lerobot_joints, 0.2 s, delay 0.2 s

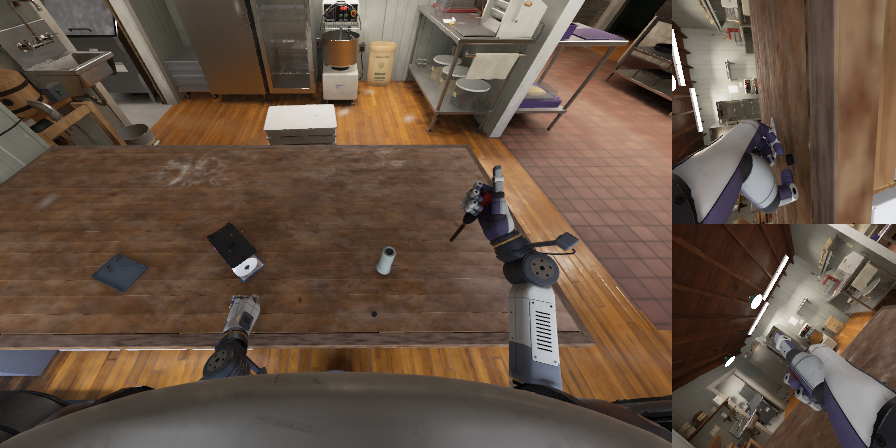R joints -8 17 22 112 110 -37 12, 513 -293 333, 44 87 21, 87 -48 16, 0, tips 68 94 80, 22 40 75, 5 33 61, -12 30 58, -27 40 69. L joints -37 23 -16 119 -51 -40 13, 337 293 10, 40 66 -64, -87 50 -3, 12, tips 18 -28 106, 18 -66 108, 6 -44 75, -10 -41 66, -22 -39 59. Torso joints 755. Base. Head 0 52. Camera 125 0 699, 61 0 -79, 0 -100 0
{"right_j1.pos": -8.3, "right_j2.pos": 17.3, "right_j3.pos": 21.9, "right_j4.pos": 112.1, "right_j5.pos": 109.7, "right_j6.pos": -36.9, "right_j7.pos": 12.3, "right_grip.pos": 0, "right_thumb_x.pos": 67.9, "right_thumb_y.pos": 94.1, "right_thumb_z.pos": 79.5, "right_index_x.pos": 21.6, "right_index_y.pos": 40.3, "right_index_z.pos": 74.7, "right_middle_x.pos": 5.3, "right_middle_y.pos": 32.7, "right_middle_z.pos": 60.6, "right_ring_x.pos": -11.8, "right_ring_y.pos": 30.3, "right_ring_z.pos": 57.6, "right_little_x.pos": -27.5, "right_little_y.pos": 40.1, "right_little_z.pos": 69.4, "left_j1.pos": -37.4, "left_j2.pos": 23.3, "left_j3.pos": -15.7, "left_j4.pos": 119.5, "left_j5.pos": -51.0, "left_j6.pos": -40.4, "left_j7.pos": 12.9, "left_grip.pos": 13, "left_thumb_x.pos": 17.8, "left_thumb_y.pos": -27.8, "left_thumb_z.pos": 105.9, "left_index_x.pos": 17.7, "left_index_y.pos": -66.3, "left_index_z.pos": 107.6, "left_middle_x.pos": 6.0, "left_middle_y.pos": -43.6, "left_middle_z.pos": 74.5, "left_ring_x.pos": -10.2, "left_ring_y.pos": -40.6, "left_ring_z.pos": 65.5, "left_little_x.pos": -21.6, "left_little_y.pos": -39.0, "left_little_z.pos": 59.4, "t1.pos": 754.9, "forward.pos": 0.0, "left.pos": 0.0, "turn_left.pos": 0.0, "pan.pos": -0.1, "tilt.pos": 52.1}

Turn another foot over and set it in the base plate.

{"right_j1.pos": -8.4, "right_j2.pos": 17.5, "right_j3.pos": 21.8, "right_j4.pos": 112.2, "right_j5.pos": 109.5, "right_j6.pos": -36.7, "right_j7.pos": 12.5, "right_grip.pos": 0, "right_thumb_x.pos": 64.5, "right_thumb_y.pos": 95.9, "right_thumb_z.pos": 79.9, "right_index_x.pos": 21.8, "right_index_y.pos": 40.6, "right_index_z.pos": 72.0, "right_middle_x.pos": 5.3, "right_middle_y.pos": 34.8, "right_middle_z.pos": 56.9, "right_ring_x.pos": -11.9, "right_ring_y.pos": 31.7, "right_ring_z.pos": 55.0, "right_little_x.pos": -27.6, "right_little_y.pos": 40.8, "right_little_z.pos": 68.7, "left_j1.pos": -37.2, "left_j2.pos": 22.9, "left_j3.pos": -15.6, "left_j4.pos": 118.5, "left_j5.pos": -51.8, "left_j6.pos": -39.8, "left_j7.pos": 13.5, "left_grip.pos": 13, "left_thumb_x.pos": 17.6, "left_thumb_y.pos": -28.4, "left_thumb_z.pos": 106.0, "left_index_x.pos": 17.6, "left_index_y.pos": -65.8, "left_index_z.pos": 107.6, "left_middle_x.pos": 5.7, "left_middle_y.pos": -43.7, "left_middle_z.pos": 73.9, "left_ring_x.pos": -10.2, "left_ring_y.pos": -40.6, "left_ring_z.pos": 65.4, "left_little_x.pos": -20.6, "left_little_y.pos": -39.2, "left_little_z.pos": 59.1, "t1.pos": 755.0, "forward.pos": 0.0, "left.pos": 0.1, "turn_left.pos": 0.0, "pan.pos": -0.1, "tilt.pos": 52.0}
